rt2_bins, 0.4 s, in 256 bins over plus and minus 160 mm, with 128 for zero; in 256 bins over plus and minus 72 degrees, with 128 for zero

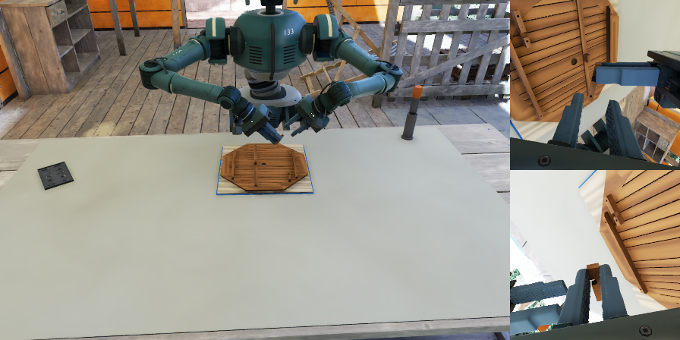R 450 -13 146, 10 72 -69, -30 -64 -71, 13. L 446 39 180, -31 -64 -70, -30 -64 71, 26. Base. Camera 1610 -129 793, -83 3 -55, 5 100 -1

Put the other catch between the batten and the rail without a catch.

0 128 128 128 128 128 128 255 123 119 115 128 128 128 194 128 128 128
